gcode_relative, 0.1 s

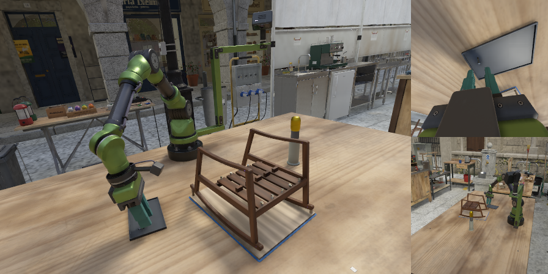R 387 -278 40, 6 19 -98, -95 32 0, 25. Camera 871 -317 416, -84 41 -35, 47 88 -9

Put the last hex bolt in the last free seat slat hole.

G91 G1 X-0.1 Y0.0 Z-2.2
